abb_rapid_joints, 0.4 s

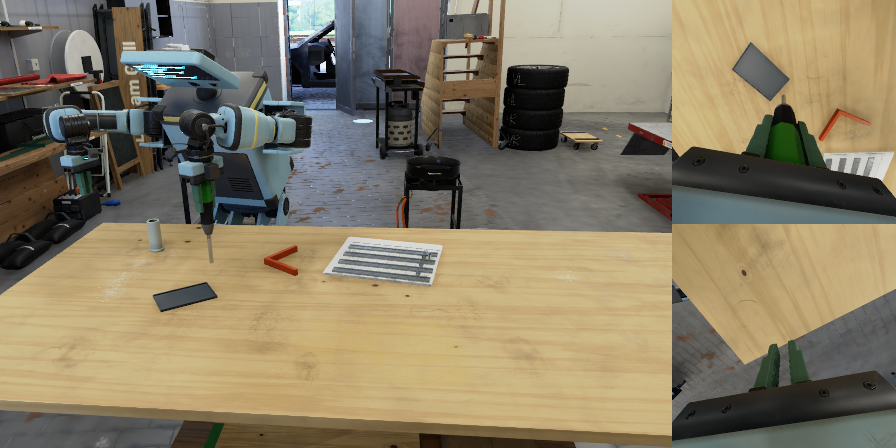R joints 129 65 -92 122 -83 94 -28, 430 -298 182, 0 0 -100, 100 -9 0, 14. L joints 129 33 -87 68 95 -100 111, 626 254 240, 0 -1 -100, -97 25 0, 33. Torso joints 370. Base. Camera 1799 971 681, -89 -28 -35, -29 96 -2
T_ROB_R: MoveAbsJ [129.2,64.9,-91.8,121.9,-83.1,93.5,-27.9], vmax, fine, tool0;
T_ROB_R: g_MoveTo 13.8;
T_ROB_L: MoveAbsJ [129.1,32.6,-86.8,67.5,94.5,-100.3,111.0], vmax, fine, tool0;
T_ROB_L: g_MoveTo 32.7;
Set_torso [369.6];
Set_base [0.0,0.0,0.0];

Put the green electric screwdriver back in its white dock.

T_ROB_R: MoveAbsJ [130.3,65.0,-91.1,122.0,-82.3,94.4,-27.8], vmax, fine, tool0;
T_ROB_L: MoveAbsJ [131.7,30.5,-85.8,78.8,98.1,-101.4,115.8], vmax, fine, tool0;
T_ROB_L: g_MoveTo 0.1;
Set_torso [362.5];
Set_base [0.1,0.1,0.0];
